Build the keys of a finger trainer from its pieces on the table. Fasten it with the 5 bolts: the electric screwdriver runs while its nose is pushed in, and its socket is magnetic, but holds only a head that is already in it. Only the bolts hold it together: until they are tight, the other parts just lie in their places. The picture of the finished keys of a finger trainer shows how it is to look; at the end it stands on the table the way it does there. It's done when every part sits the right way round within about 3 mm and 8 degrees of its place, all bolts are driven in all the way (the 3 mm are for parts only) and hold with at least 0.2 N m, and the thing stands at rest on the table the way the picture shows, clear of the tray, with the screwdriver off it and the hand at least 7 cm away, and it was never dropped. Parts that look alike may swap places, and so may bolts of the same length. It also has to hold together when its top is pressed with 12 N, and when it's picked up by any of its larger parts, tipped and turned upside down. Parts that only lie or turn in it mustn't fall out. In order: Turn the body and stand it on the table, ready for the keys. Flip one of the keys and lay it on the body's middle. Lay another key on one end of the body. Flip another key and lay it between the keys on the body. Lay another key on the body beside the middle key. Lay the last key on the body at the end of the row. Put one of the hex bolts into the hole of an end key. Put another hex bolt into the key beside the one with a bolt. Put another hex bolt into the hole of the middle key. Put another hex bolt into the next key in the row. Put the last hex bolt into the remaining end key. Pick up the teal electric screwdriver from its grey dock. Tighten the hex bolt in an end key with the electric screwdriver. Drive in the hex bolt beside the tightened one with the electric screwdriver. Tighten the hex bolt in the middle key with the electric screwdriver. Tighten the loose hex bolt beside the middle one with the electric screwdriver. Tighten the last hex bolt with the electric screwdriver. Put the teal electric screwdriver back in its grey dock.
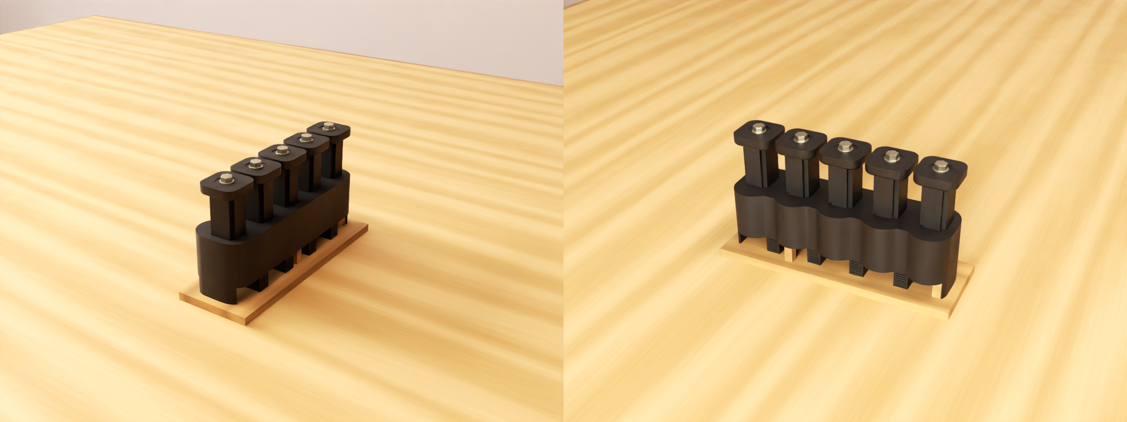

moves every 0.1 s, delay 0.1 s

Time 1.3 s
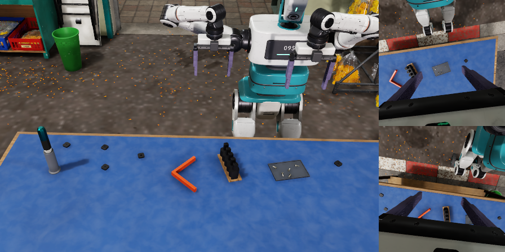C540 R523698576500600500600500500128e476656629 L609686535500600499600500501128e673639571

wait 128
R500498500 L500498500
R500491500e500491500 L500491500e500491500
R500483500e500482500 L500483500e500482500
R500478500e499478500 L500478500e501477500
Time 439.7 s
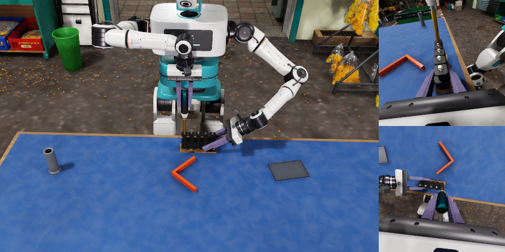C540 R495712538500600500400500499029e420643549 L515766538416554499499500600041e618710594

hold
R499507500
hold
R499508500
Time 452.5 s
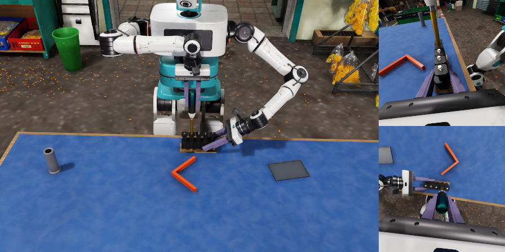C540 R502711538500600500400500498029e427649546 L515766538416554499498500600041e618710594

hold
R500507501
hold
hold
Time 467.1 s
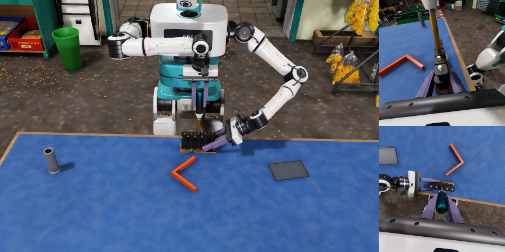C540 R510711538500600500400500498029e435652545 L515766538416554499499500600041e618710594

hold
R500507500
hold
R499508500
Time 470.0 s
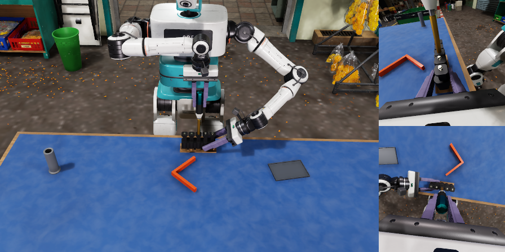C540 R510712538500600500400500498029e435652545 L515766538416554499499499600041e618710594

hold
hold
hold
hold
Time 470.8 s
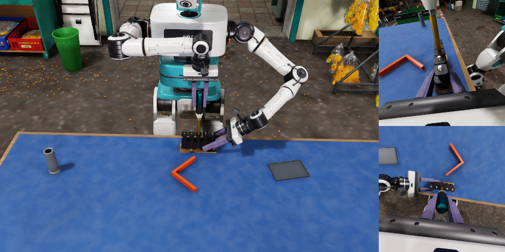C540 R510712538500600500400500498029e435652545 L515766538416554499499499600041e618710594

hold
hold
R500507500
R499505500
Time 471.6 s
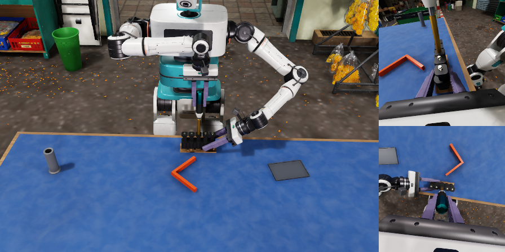C540 R510710538500600500400500498029e435651545 L515766538416554499499500600041e618710594

R505488500
R508493501
R508497500
hold
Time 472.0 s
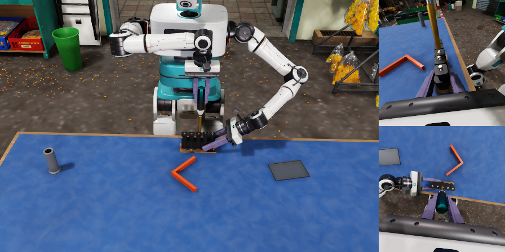C540 R511707539500600500400500498029e437649545 L515766538416554499499500600041e618710594

hold
hold
hold
hold
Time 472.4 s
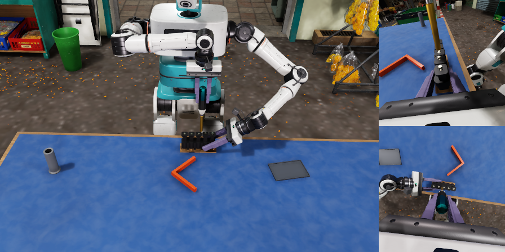C540 R512706538500600500400500498029e438649545 L515766538416554499499500600041e618710594

hold
hold
hold
hold
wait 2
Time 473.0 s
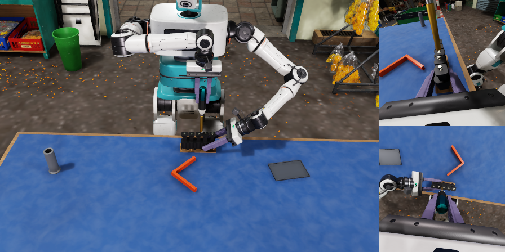C540 R512707538500600500400500498029e438649545 L515766538416554499499500600041e618710594

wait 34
R502499499
R504499497
R505501495
R506502493
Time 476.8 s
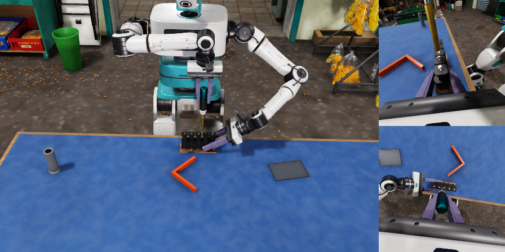C540 R514707538500600500400500498029e439649545 L515766538416554499499500600041e618710594

R506503494
R504505497499500500500
R502504499
R501502501
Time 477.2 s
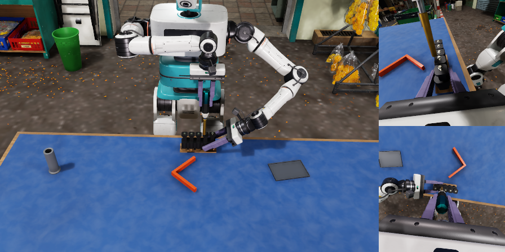C540 R516709536500600500400500498029e442650545 L515766538416554499499500600041e618710594

R501500502
R501499503
R501499503
R501499502
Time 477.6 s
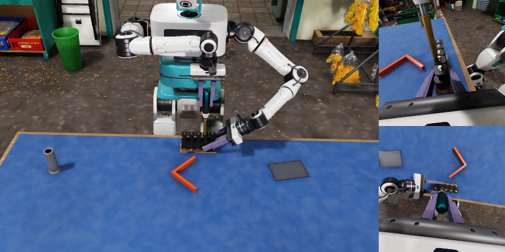C540 R516709536500600500400500498029e442650545 L515766538416554499499500600041e618710594

hold
hold
R500498500
R500497500
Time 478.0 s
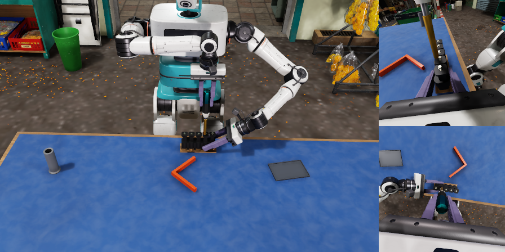C540 R516709537500600500400500498029e442650545 L515766538416554499499500600041e618710594

R499496500
R497495500
R495494501
R493495504
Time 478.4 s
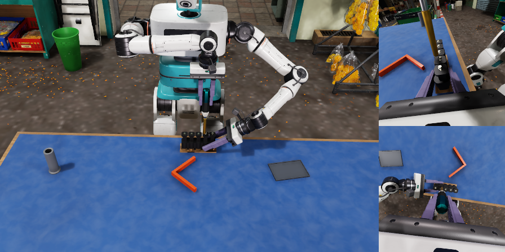C540 R516708537500600499400500498029e442649545 L515766538416554499499500600041e618710594

R493497505
R495498504
R497498503
hold
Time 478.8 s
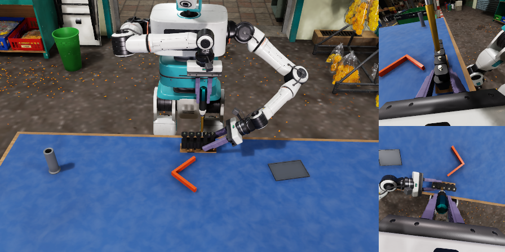C540 R513707538500600499400500498029e439649545 L515766538416554499499500600041e618710594

hold
hold
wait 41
R501499499
R503500499
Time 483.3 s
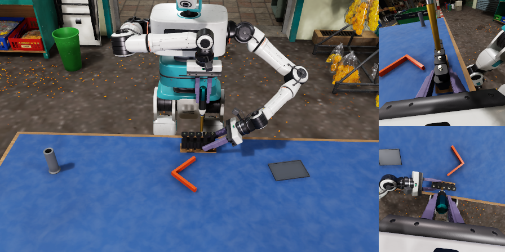C540 R513707539500600500400500498029e438649545 L515766538416554499499500600041e618710594

R507500500
R511501500
R510501500
R507501500
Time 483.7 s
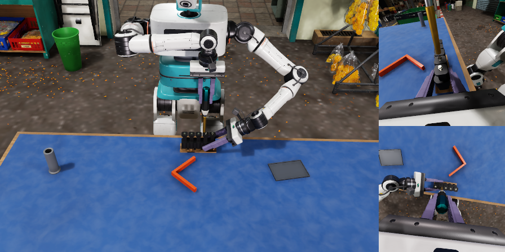C540 R516707538500600500400500498029e441649545 L515766538416554499499500600041e618710594

R503501500
R501501501
hold
R500500500
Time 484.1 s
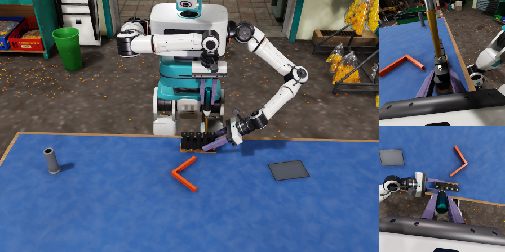C540 R518708539500600500400500498029e443649546 L515766538416554499499500600041e618710594

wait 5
R500500500
R500502500
R500505500
R500507500
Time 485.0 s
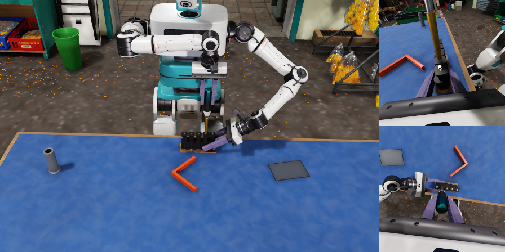C540 R518709539500600500400500498029e443649545 L515766538416554499499500600041e618710594

R500507500
hold
R500505500
R500505500
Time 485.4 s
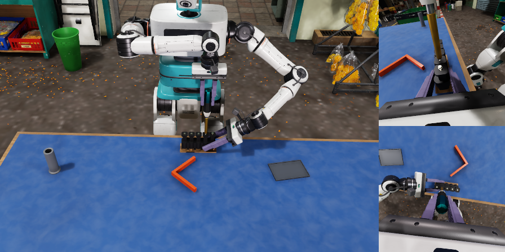C540 R518710539500600499400500498029e443650545 L515766538416554499499500600041e618710594

R500505500
R500505500
R500506500
hold
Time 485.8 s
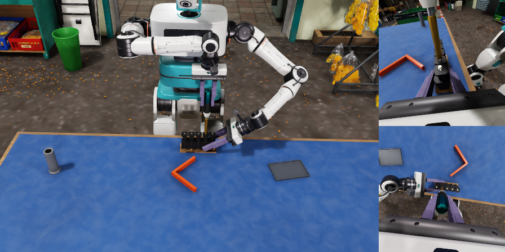C540 R517710539500600500400500498029e443650545 L515766538416554499499499600041e618710594

R500506500
hold
R499506500
hold
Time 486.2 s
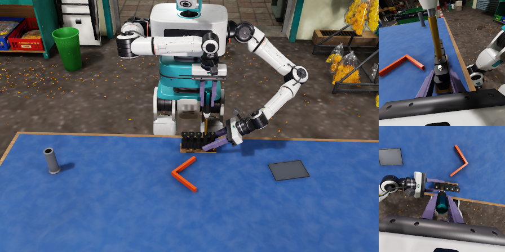C540 R517711539500600500400500498029e443651545 L515766538416554499499500600041e618710594

R500507500
hold
hold
hold
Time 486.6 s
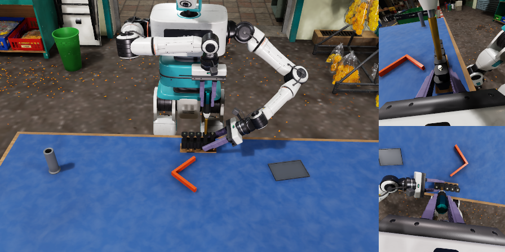C540 R517711539500600500400500498029e443651545 L515766538416554499499499600041e618710594

hold
hold
R500507500
hold
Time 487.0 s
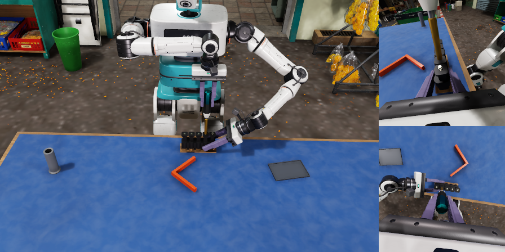C540 R517711539500600500400500498029e443651545 L515766538416554499499499600041e618710594

hold
hold
hold
hold
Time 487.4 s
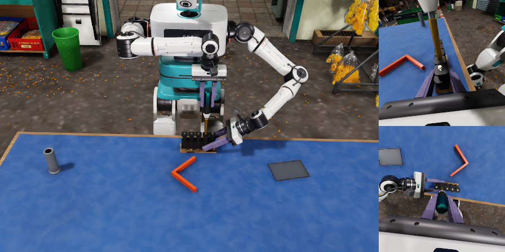C540 R517711539500600500400500498029e443651545 L515766538416554499499499600041e618710594

R500507500
hold
hold
hold
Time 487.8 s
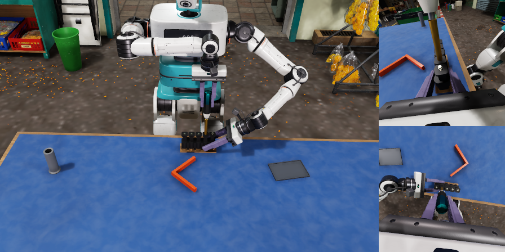C540 R517712539500600500400500498029e443651545 L515766538416554499499499600041e618710594

hold
R500507500
hold
hold
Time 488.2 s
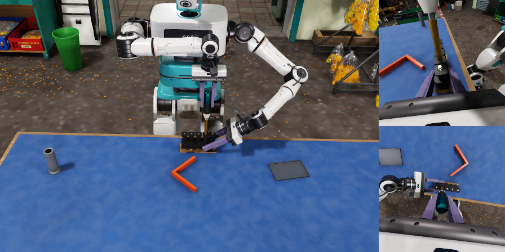C540 R517712539500600500400500498029e443651545 L515766538416554499499500600041e618710594

hold
hold
hold
hold
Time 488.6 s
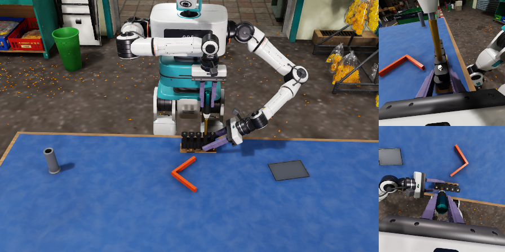C540 R517712539500600500400500498029e443651545 L515766538416554499499500600041e618710594

hold
hold
hold
Re499498501
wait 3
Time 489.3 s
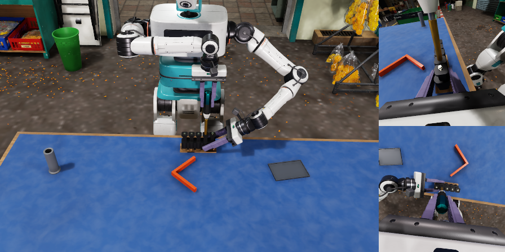C540 R517712539500600500400500498029e443650545 L515766538416554499499500600041e619710594

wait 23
R500504500
R500501500
R499495500
R500491500500500500500
R502489500
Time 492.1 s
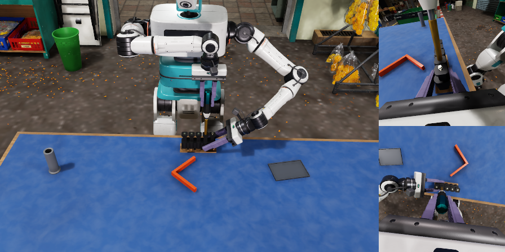C540 R517710539500600500400500498029e443649546 L515766538416554499499500600041e619710594

R505487500
R507492500
R507496500
hold
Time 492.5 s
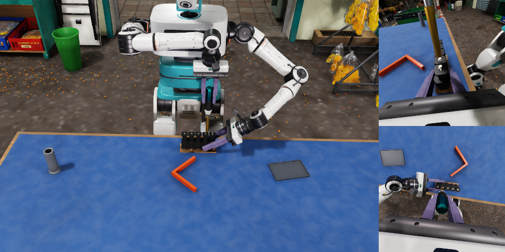C540 R519707539500600500400500498029e445647546 L515766538416554499499500600041e619710594

hold
hold
hold
hold
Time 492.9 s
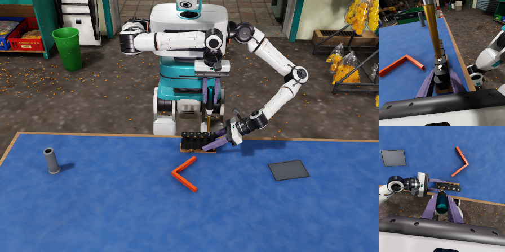C540 R520706539500600500400500498029e446647547 L515766538416554499499500600041e619710594

hold
hold
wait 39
R502500500
R505500500
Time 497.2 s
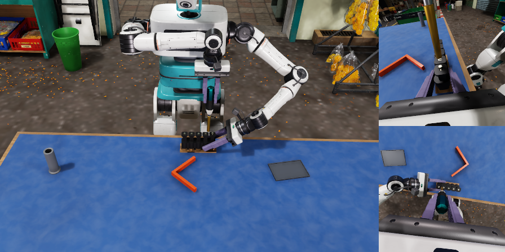C540 R520706539500600500400500498029e446647547 L515766538416554499499500600041e619710594

R508500500
R509500500
R508501500
R506501500
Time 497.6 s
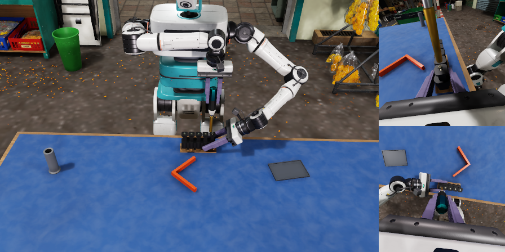C540 R523707539500600500400500498029e449647547 L515766538416554499499500600041e619710594

R504501500
hold
R500501500
hold
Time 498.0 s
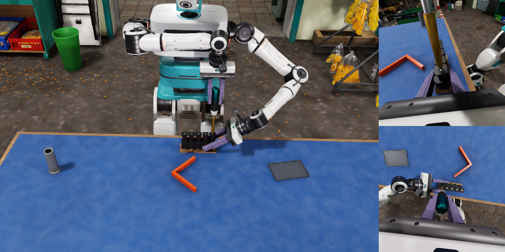C540 R525708539500600500400500498029e451648547 L515766538416554499499500600041e619710594

hold
hold
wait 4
R499502500
R499505500
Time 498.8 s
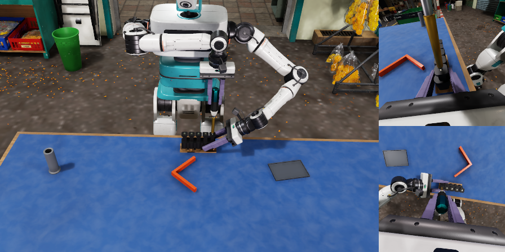C540 R525708539500600500400500498029e451648547 L515766538416554499499500600041e619710594

R500506500
R500506500
R500507500
R500507500
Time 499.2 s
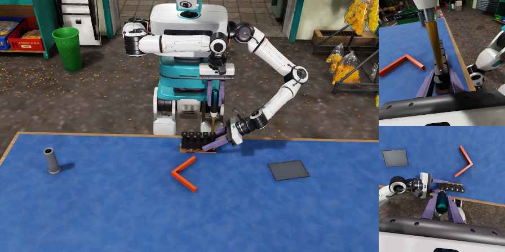C540 R525710539500600500400500498029e450649547 L515766538416554499499499600041e619710594

hold
hold
R499506500
R500507500
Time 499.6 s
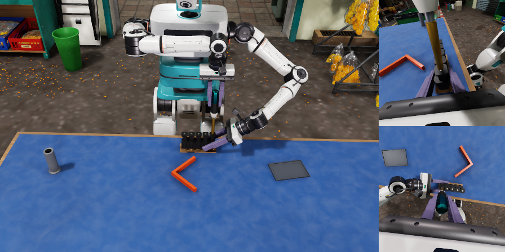C540 R525711539500600500400500498029e450649547 L515766538416554499499499600041e619710594

hold
hold
hold
R500507500
